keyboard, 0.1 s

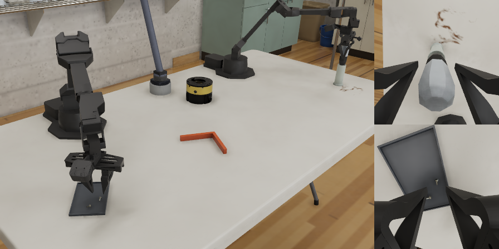R -234 661 900, 0 100 0, 99 0 -14, 30. L 766 551 1866, 0 100 1, -51 1 -86, 60. Camera 703, 1 45 89, 100 -2 0

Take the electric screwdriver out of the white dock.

-
